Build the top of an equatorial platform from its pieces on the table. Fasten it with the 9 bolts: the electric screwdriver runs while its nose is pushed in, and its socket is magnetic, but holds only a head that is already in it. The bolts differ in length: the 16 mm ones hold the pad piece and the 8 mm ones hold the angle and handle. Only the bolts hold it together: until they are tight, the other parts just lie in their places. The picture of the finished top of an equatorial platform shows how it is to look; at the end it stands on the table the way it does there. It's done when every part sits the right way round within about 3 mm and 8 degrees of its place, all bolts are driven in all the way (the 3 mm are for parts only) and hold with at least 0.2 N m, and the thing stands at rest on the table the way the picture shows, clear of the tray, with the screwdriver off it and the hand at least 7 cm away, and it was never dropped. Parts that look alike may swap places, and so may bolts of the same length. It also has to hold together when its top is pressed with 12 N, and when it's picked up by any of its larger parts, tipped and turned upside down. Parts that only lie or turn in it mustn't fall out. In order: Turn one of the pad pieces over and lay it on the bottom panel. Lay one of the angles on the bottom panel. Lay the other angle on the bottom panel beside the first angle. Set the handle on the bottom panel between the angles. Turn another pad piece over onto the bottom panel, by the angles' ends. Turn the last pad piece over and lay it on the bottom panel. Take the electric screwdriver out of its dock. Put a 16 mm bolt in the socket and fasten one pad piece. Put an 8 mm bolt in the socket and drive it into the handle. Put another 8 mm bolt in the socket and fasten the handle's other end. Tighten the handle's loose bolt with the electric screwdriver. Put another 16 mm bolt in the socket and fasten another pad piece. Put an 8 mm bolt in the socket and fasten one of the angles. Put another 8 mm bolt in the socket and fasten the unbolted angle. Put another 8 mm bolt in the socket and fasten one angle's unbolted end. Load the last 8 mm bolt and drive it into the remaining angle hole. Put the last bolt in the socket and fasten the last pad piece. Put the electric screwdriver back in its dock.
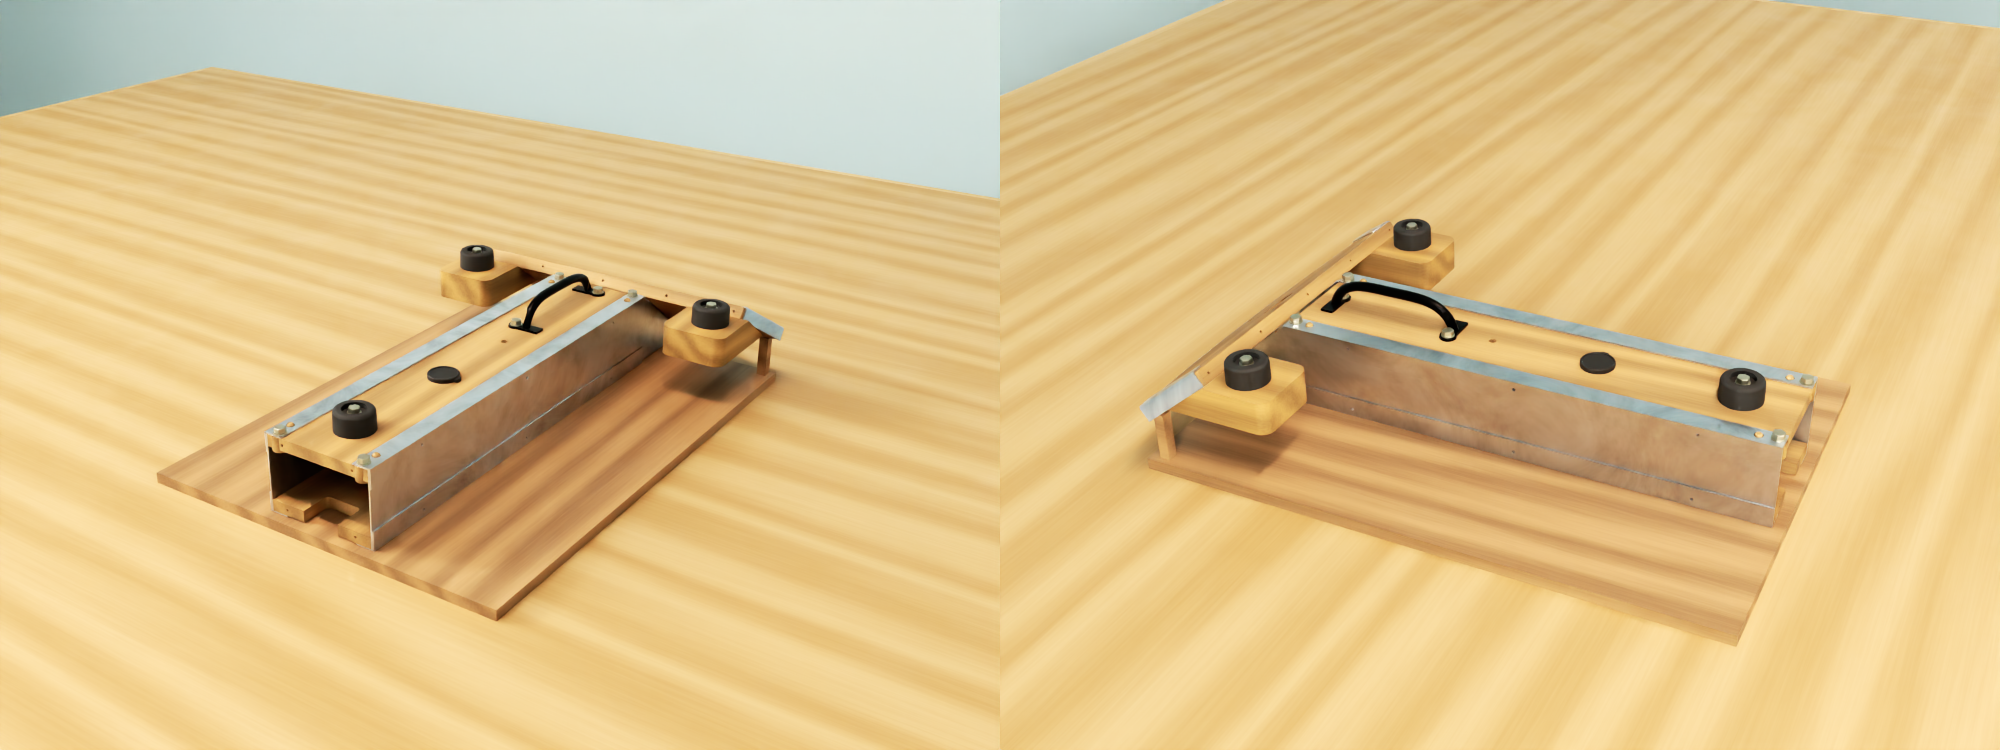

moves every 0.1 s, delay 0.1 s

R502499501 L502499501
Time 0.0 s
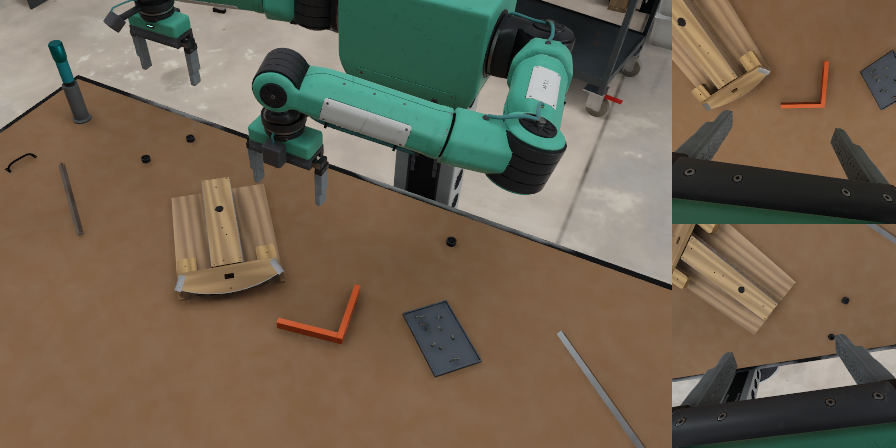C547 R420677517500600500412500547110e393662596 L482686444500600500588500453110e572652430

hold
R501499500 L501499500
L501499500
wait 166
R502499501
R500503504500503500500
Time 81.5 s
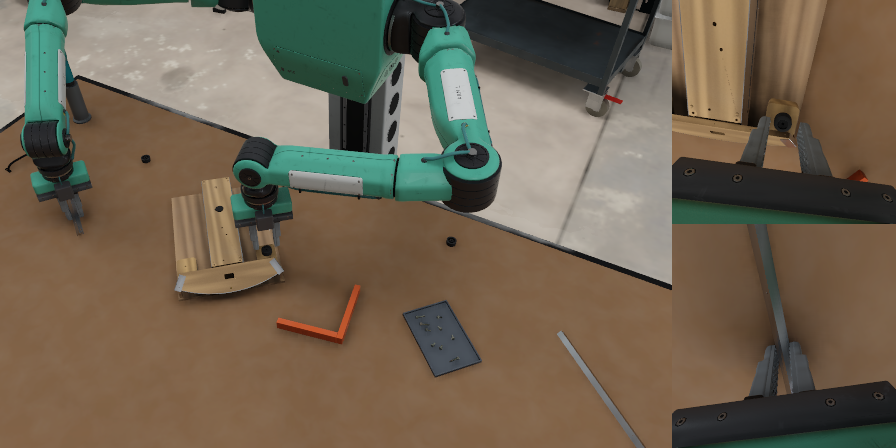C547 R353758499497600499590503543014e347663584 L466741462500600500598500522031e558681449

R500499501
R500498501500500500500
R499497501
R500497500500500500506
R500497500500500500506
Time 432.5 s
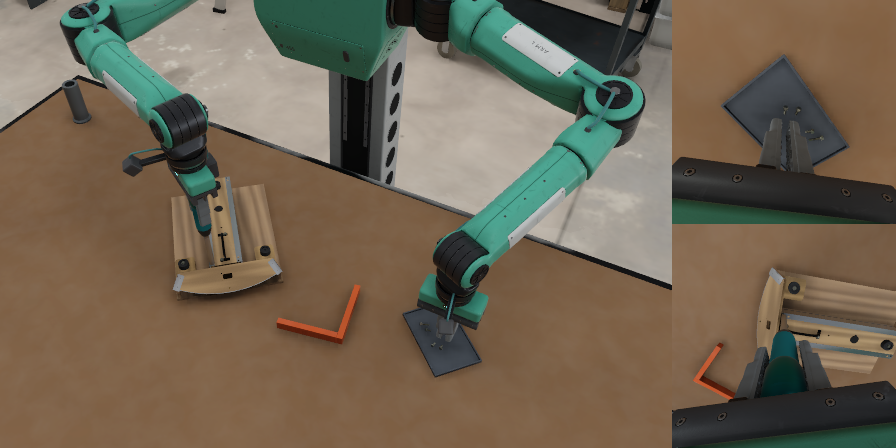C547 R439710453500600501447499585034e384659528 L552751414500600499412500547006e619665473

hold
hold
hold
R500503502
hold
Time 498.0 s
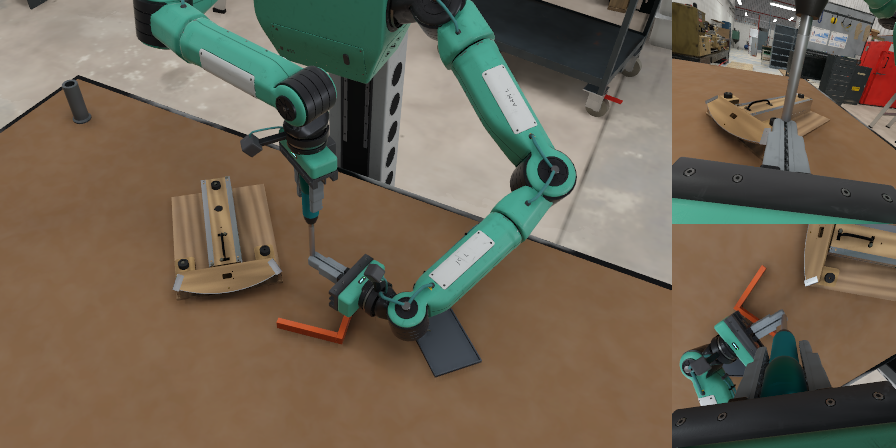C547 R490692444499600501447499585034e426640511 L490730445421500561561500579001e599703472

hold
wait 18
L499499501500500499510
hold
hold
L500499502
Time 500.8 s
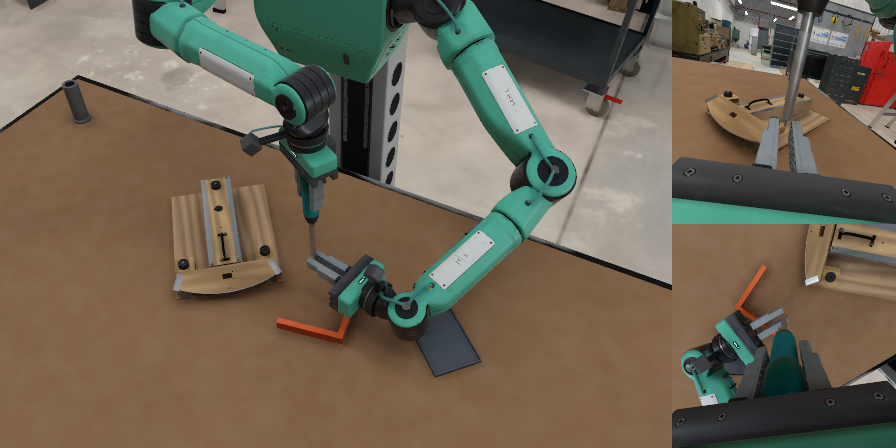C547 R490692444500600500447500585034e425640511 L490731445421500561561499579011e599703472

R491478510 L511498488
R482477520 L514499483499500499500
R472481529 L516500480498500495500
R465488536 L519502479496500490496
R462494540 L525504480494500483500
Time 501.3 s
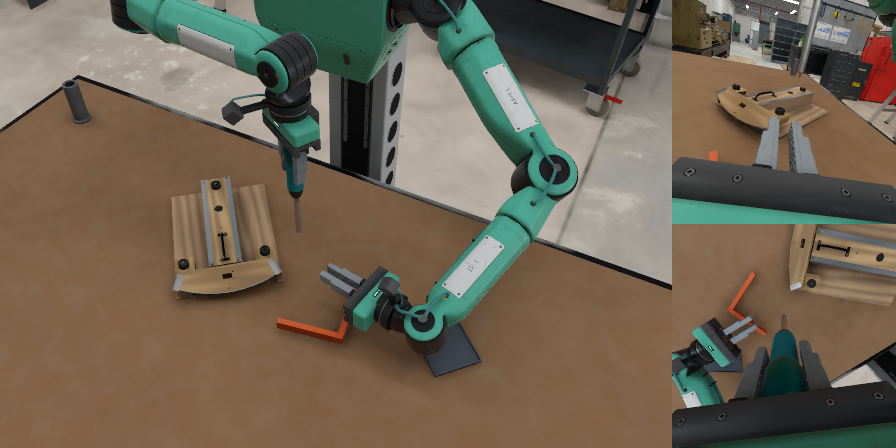C547 R482682453500600499447500585034e415635515 L497731436421505561561497579011e599701471

R462497541 L529505482491500477500e510471492
R463498540 L532507484489499471500
R463500540 L534509485487498467500
R463503540 L536509486486497466500
R463505541 L537508486485495466500
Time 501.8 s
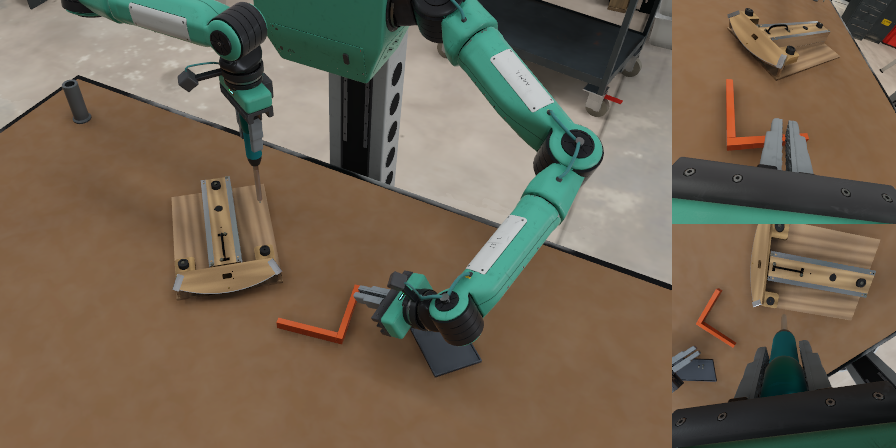C547 R460682475500600499447501585034e385634531 L516736425438558553553482583005e607683468

R463506541 L538508488485494466500
R464506541e463505535 L538509490484494467500
R465508540 L537510492483493468500
R465511539 L537512495483493468500
R465515537 L534515498483493470500
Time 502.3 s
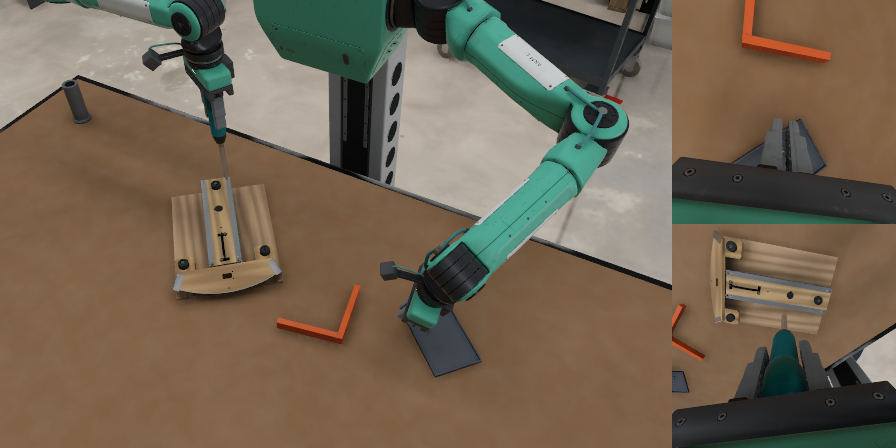C547 R443686494500600499447501585034e368637546 L535741420476593527532482593005e613673470

R466518535 L530516501483493473500
R469520533e476513539 L523515505485494477500e500496499
R474522530 L517512507487495482500
R482522523 L510509506491497488500
R488521516 L506506505494498492500
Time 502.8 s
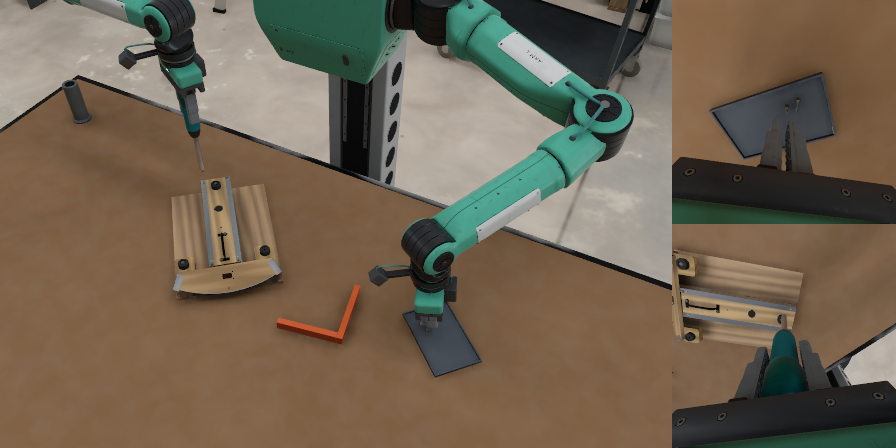C547 R427698511500600500447500585034e354644567 L548749421515599499516498599005e615670470

R494517510 L502503503
R498512506
R500505503
hold
hold
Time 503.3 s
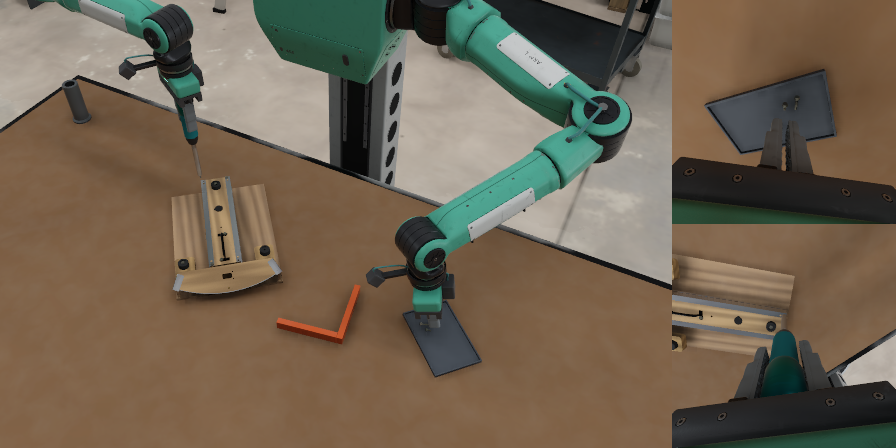C547 R424705514500600500447500585034e351649572 L548750422520598496515501599005e615671470

hold
hold
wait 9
R501500502
R503502503
R503503504
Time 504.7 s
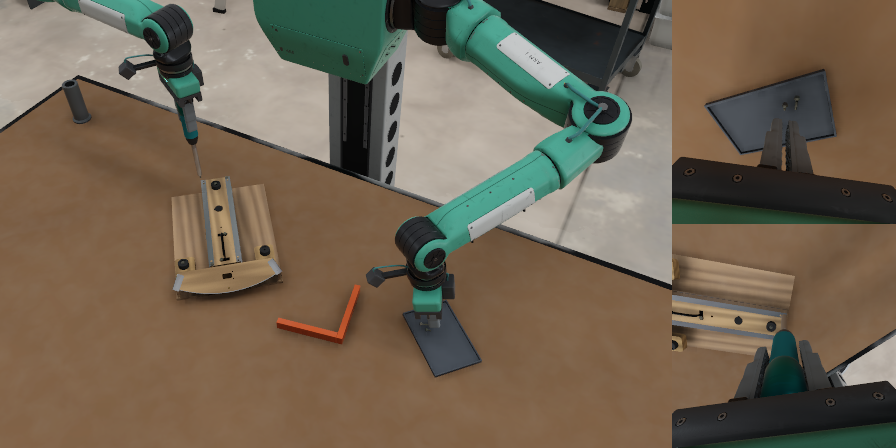C547 R424705514500600500447500585034e351649571 L548750422520598496515501599005e615671470

R502503504
R502503503
R501503502
R500502501
R500502501
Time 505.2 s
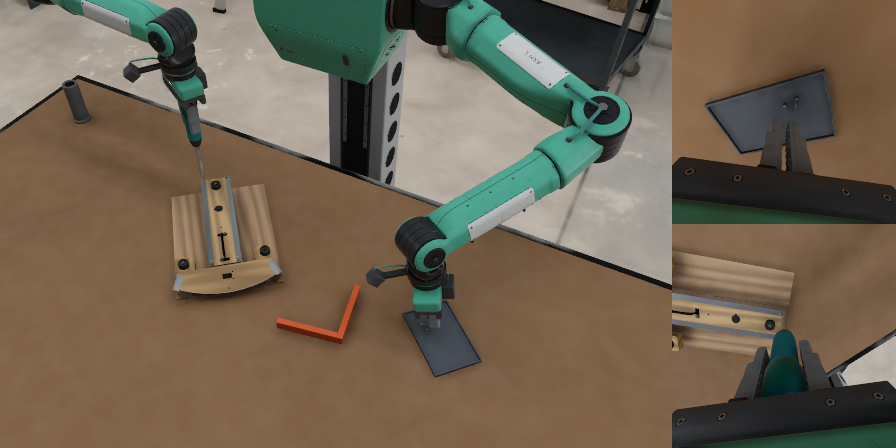C547 R426707515500600500447500585034e351650571 L548750422520598496515501599005e615671470

hold
R500500502
R500500502
hold
hold
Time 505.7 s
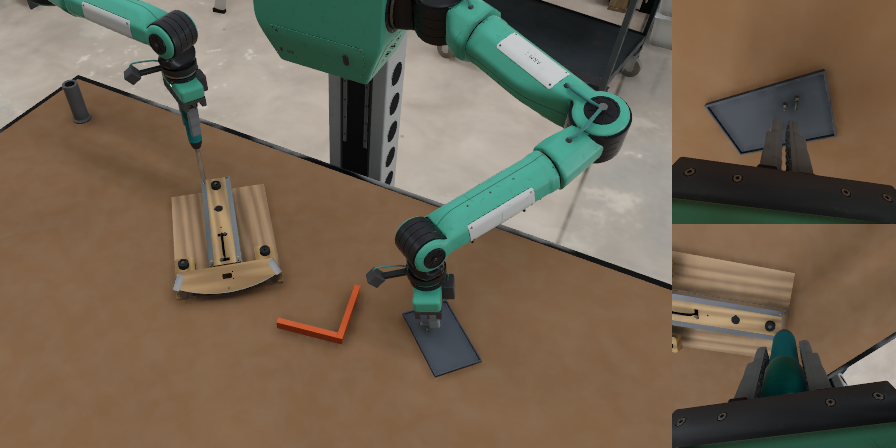C547 R426708515500600500447500585034e351651571 L548750421520598496515501599005e615671470

R500499502
R500500502
hold
R500500501
R500501501
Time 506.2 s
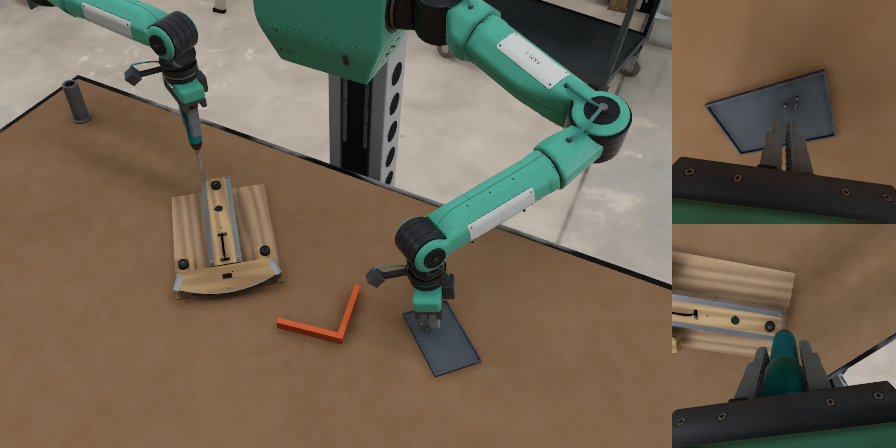C547 R426709515500600499447500585034e351651571 L548750421520598496515501599005e615671470

R501501501
R500498502
hold
hold
R500499501
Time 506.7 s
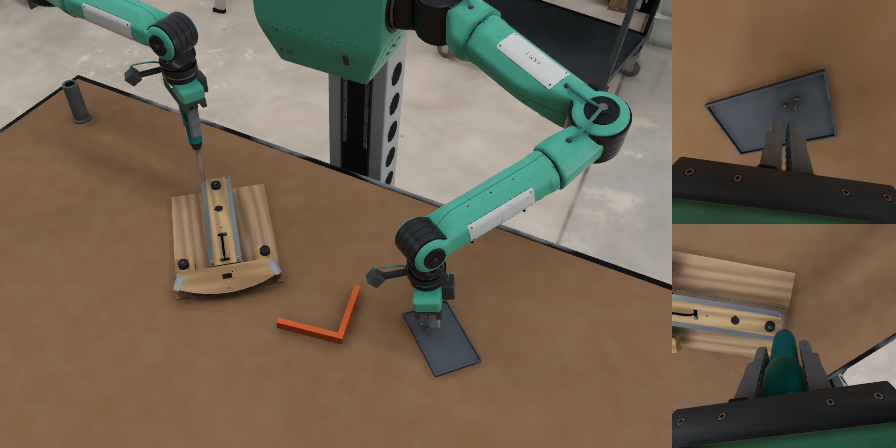C547 R426709515500600500447500585034e351651571 L548750421520598496515501599005e615671470

hold
hold
R500499502
R501501502
R501503502
hold
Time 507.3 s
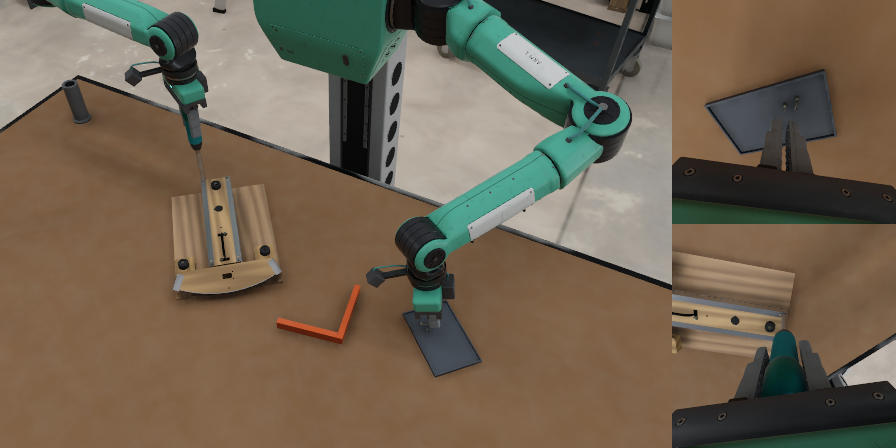C547 R426709515500600500447500585034e351651571 L548750422520598496515501599005e615671470

hold
R500502502
hold
R500502502
hold
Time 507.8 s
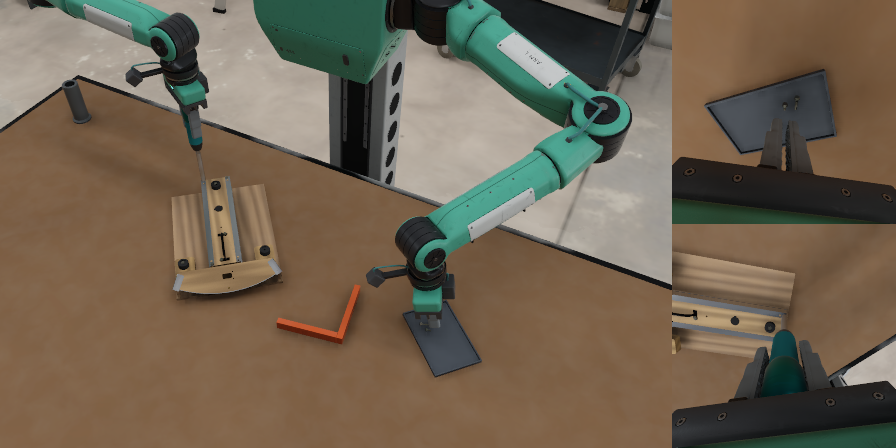C547 R426710515499600499447500585034e351652570 L548750422520598496515501599005e614671470

hold
R500502501
hold
R500502502
hold
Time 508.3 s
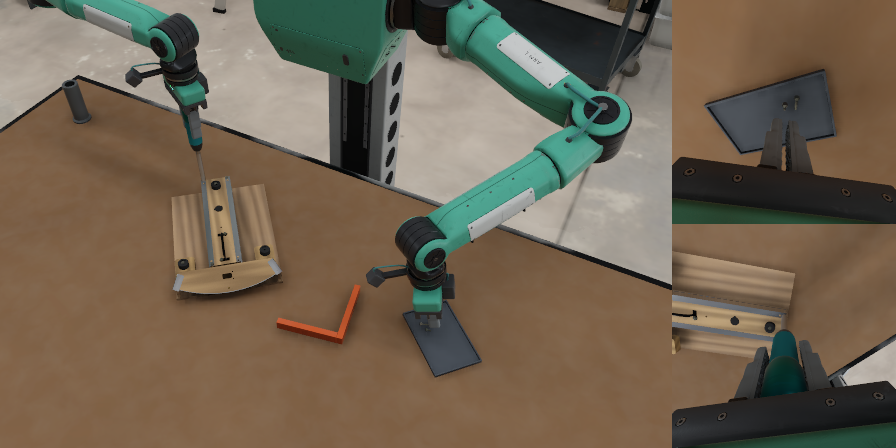C547 R426710515499600500447500585034e351652570 L548750422520598496515501599005e614671470

R500502502
hold
R500503502501500499500
hold
R501502502
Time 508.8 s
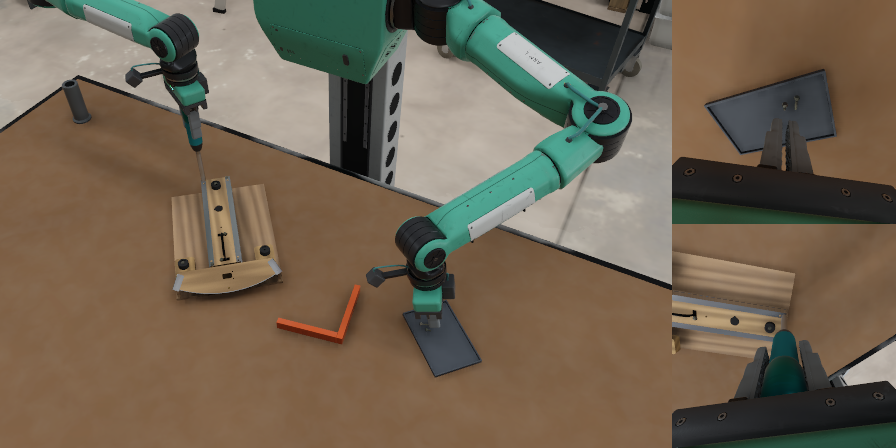C547 R426710515500600500447500585034e351652571 L548750422520598496515501599005e614671470

hold
hold
R500502502
hold
hold
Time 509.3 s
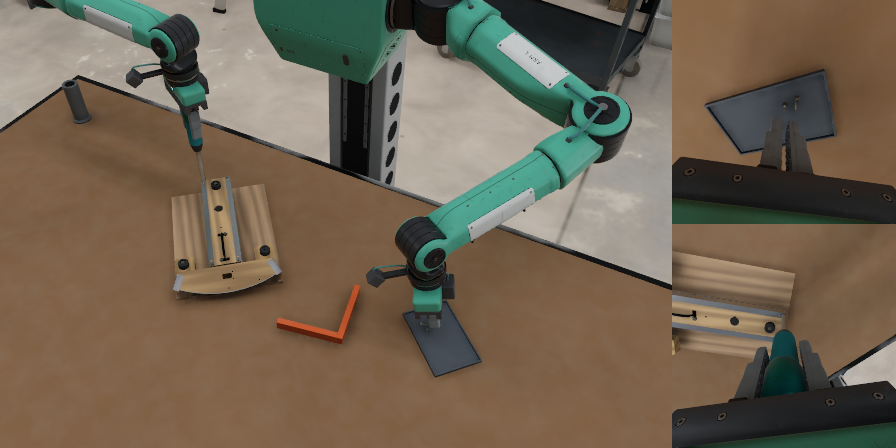C547 R426710515499600500447500585034e351652570 L548750422520598496515501599005e614671470

hold
R500503502
hold
R500502502
hold
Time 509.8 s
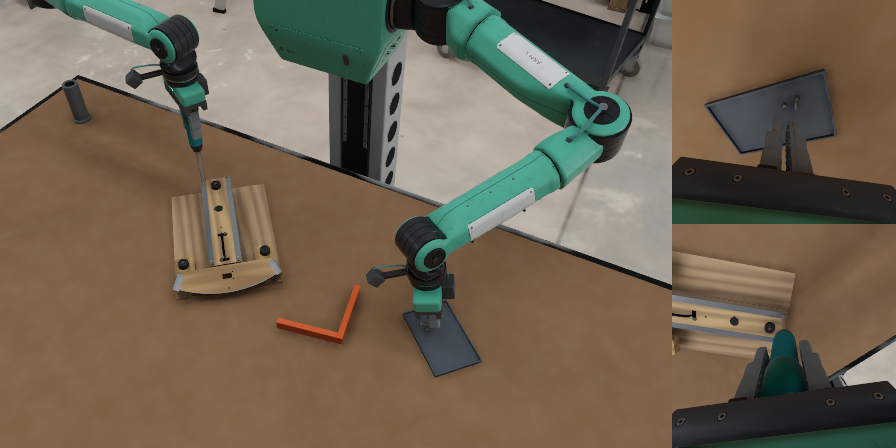C547 R426711515500600500447500585034e351652571 L548750422520598496515501599005e615671470

hold
R501502502
hold
hold
hold
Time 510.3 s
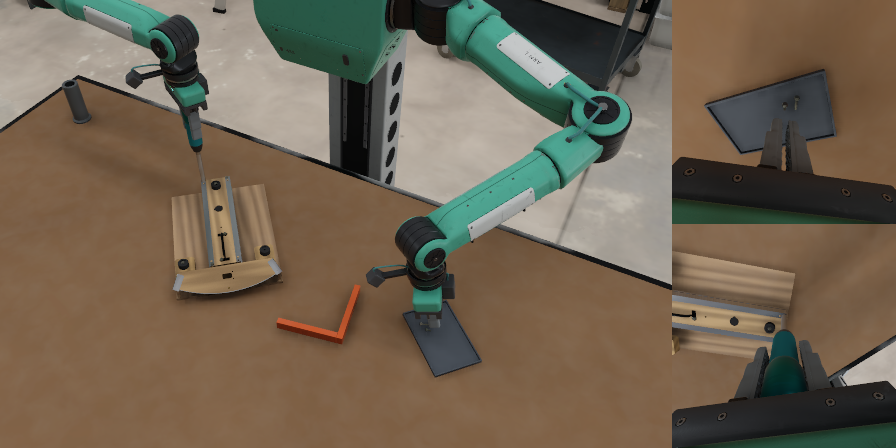C547 R426711515499600500447500585034e351652570 L548750422520598496515501599005e615671470

hold
hold
R500503502
hold
hold
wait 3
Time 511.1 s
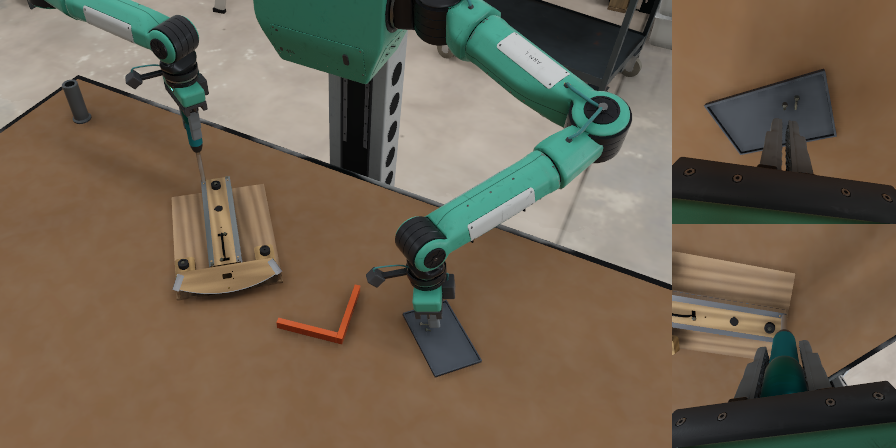C547 R426711515500600500447500585034e351652570 L548750422520598496515501599005e615671470

hold
R500500502
R500499501
R500499501
R499499504498500498500
R495500510493500495500
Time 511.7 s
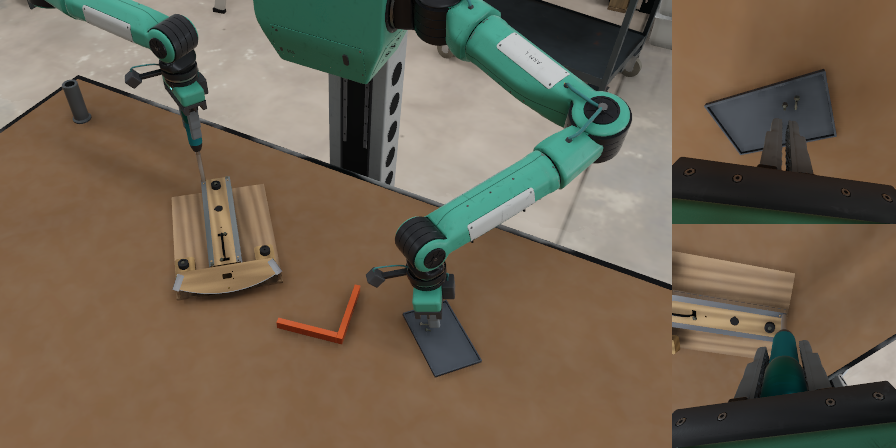C547 R426710515500600500447500585034e351652570 L548750421520598496515501599005e615671470

R491501515488500492500
R489502518486500490500
R489502517486500490500
R491503515487500491500
R494501511490500494500
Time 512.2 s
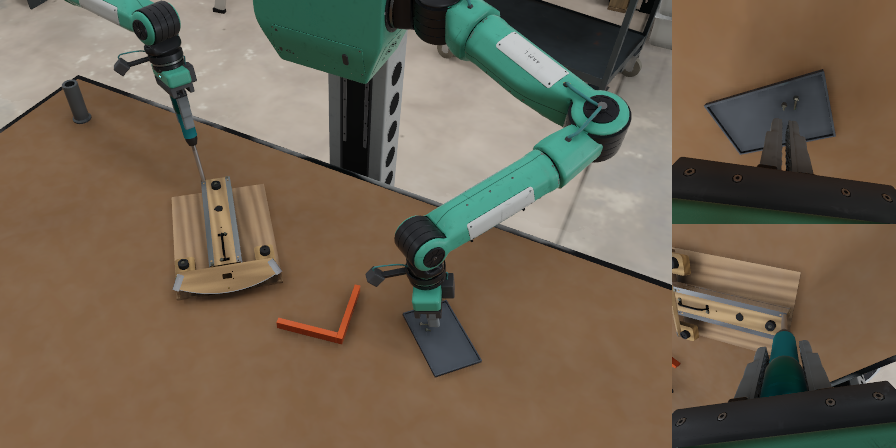C547 R420711524516596476449529581034e344659601 L548750422520598496515501599005e614671470

R497497506495500497500
R499493503
R499490504
R498490505
R499494504499500500500
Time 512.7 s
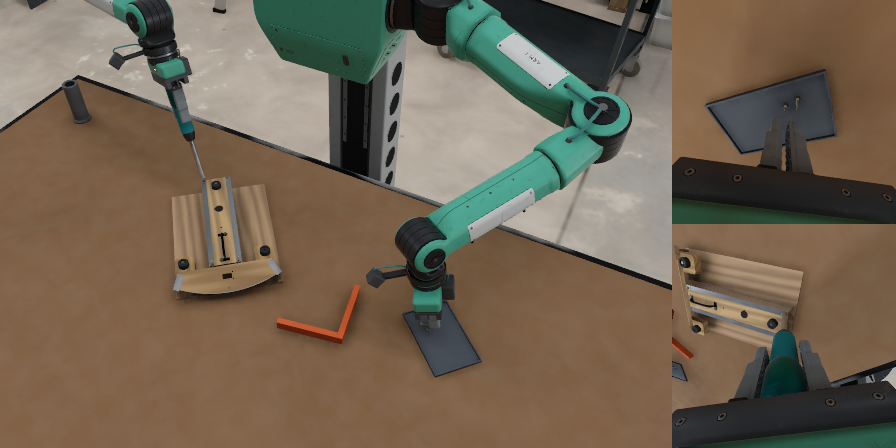C547 R419709525518594472450534580034e344659607 L548750421520598496515501599005e615671470

hold
hold
hold
hold
hold
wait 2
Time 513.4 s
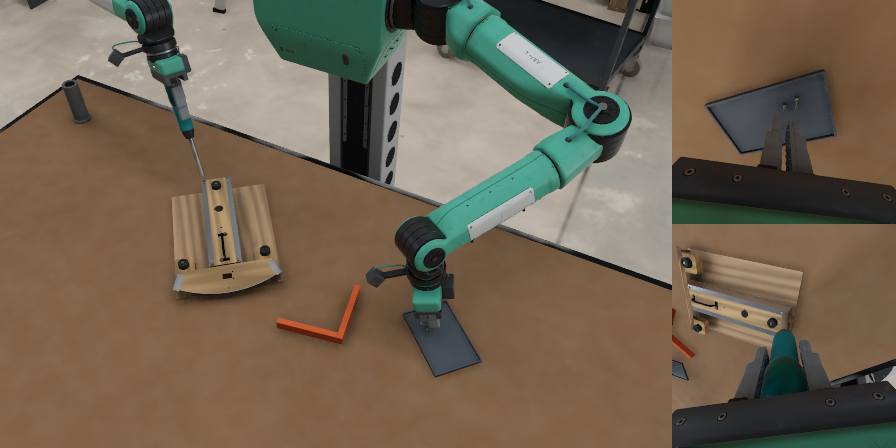C547 R419709526518594471450534580034e344658608 L548750422520598496515501599005e614671470

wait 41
L500500501500499501500
L500502500500498505500
L501504500501498508500
L501504501501497509500
L500505501501497509500
L500504500501498508500
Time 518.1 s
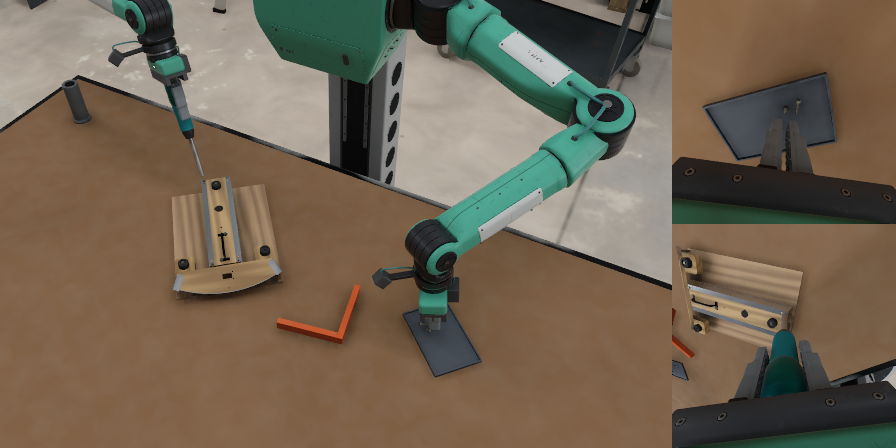C547 R419709526518594471450534580034e344658608 L548752421509600498511501599005e618671473

R500499501 L500504500501498506500
L500505500500498505500
L500505501500499503500
L500504501
L500504501500500501500
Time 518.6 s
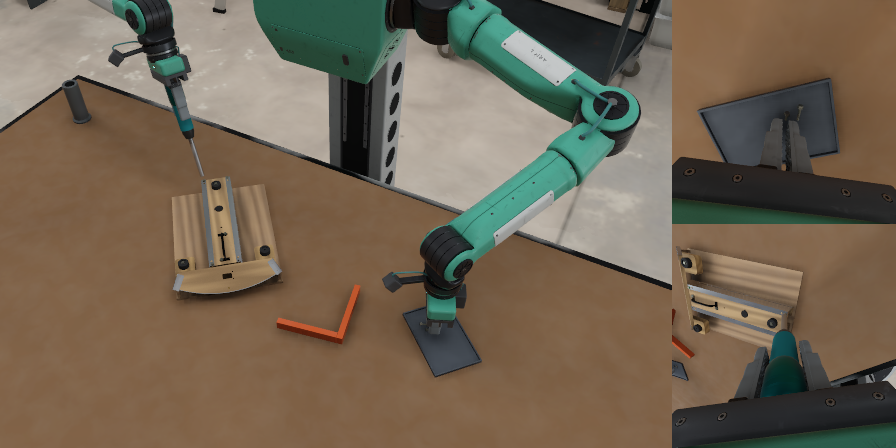C547 R419709526518594471450534580034e344658608 L548755421500600499508501600005e620671474

L500503501
L500502501
L500502501
L501502501
L500501501
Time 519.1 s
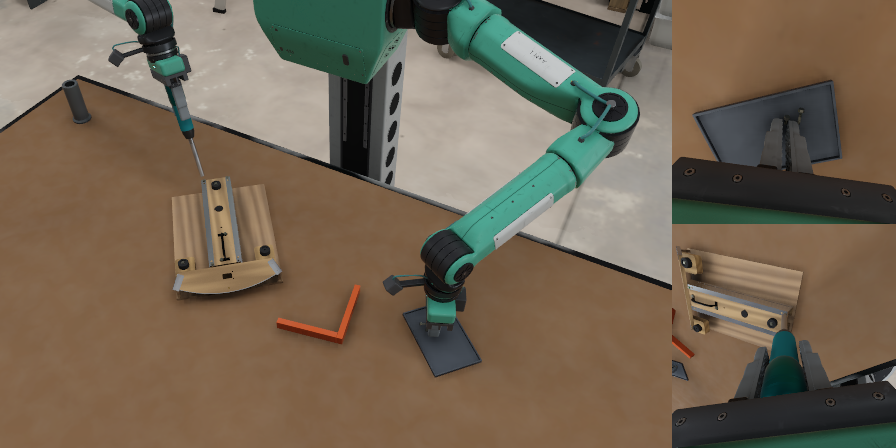C547 R419709526518594471450534580034e344658608 L548758421499600500508501600005e620672474

L500499501
hold
hold
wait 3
L500499501500500500497
hold
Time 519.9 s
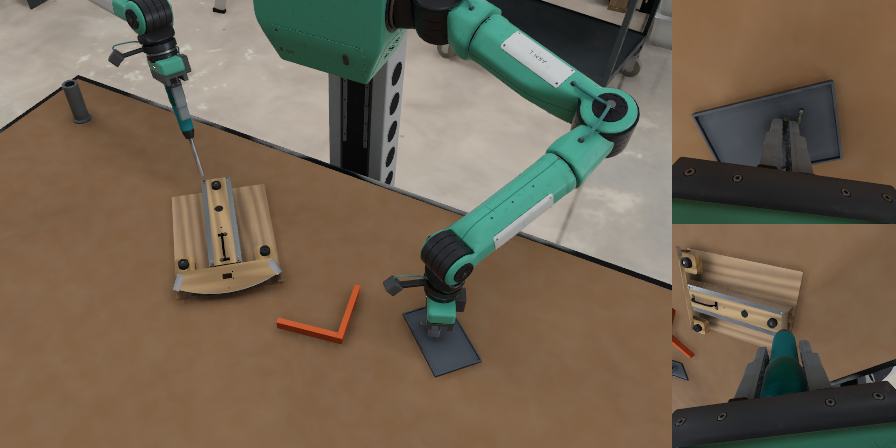C547 R419709526518594471450534580034e344658608 L548758421500600500508501600005e620672474

hold
hold
hold
L500499501500500500507
hold
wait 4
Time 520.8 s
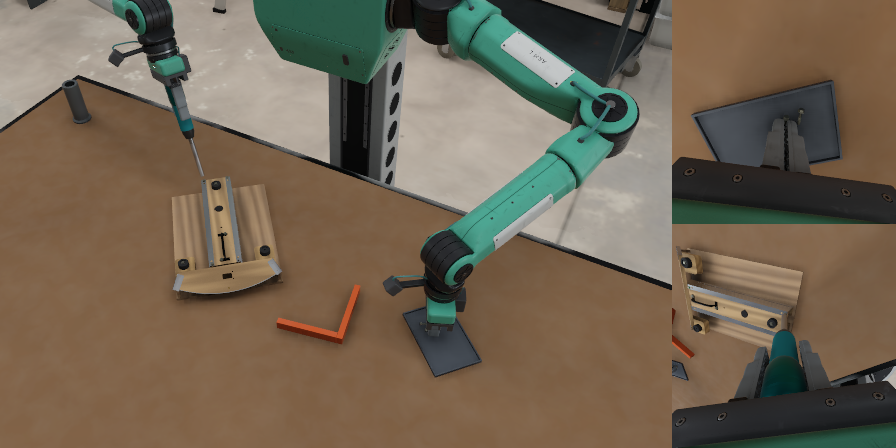C547 R419709526518594471450534580034e344658608 L548758421500600500508500600002e619672474

hold
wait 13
R501498499 L501497501
R505496494 L500492501
R510494488501500501500 L499486500
R515491480502500502500 L498479498
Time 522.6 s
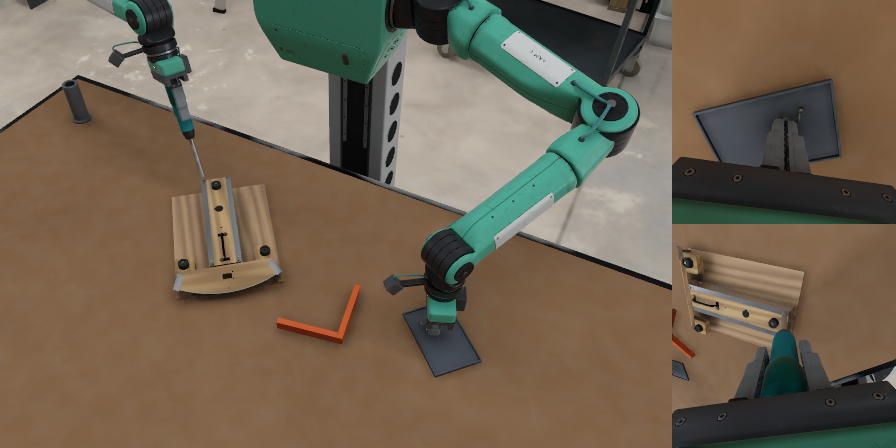C547 R420708525518594471450534580034e344658606 L548756421500600500508500600002e620672475

R520487472503500502500 L492475498501501501500
R526485467503500502500 L480474502503502504500
R529484465503500502500e516486437 L470477507506504508500
R530483464503500502500 L463482511509507513500
R530483464503500502500 L459486514512510519500
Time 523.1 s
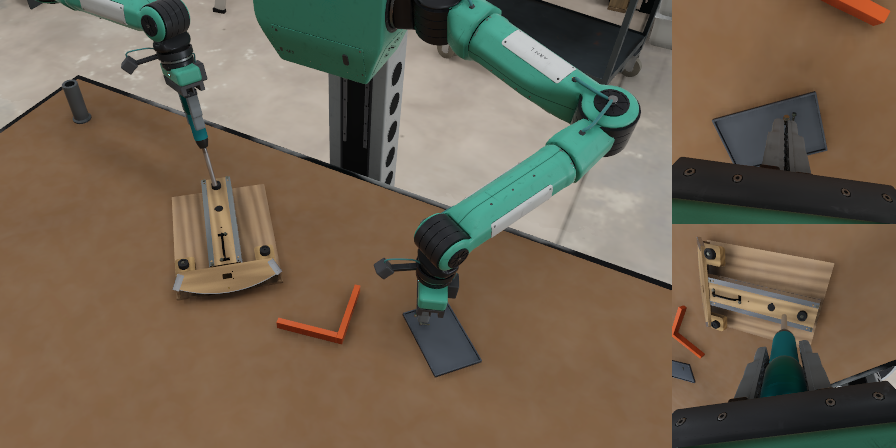C547 R431702509515596477449528581034e349654577 L540745422494600504512496599002e618670473

R530484465503500502500 L457489518514512524500
R529484466503500502500 L456489520515512527500
R529484465503500502500e531486455 L456489520514512529500
R530483465503500502500 L457490520513511530500
R530483464502500502500 L459490520512510530500
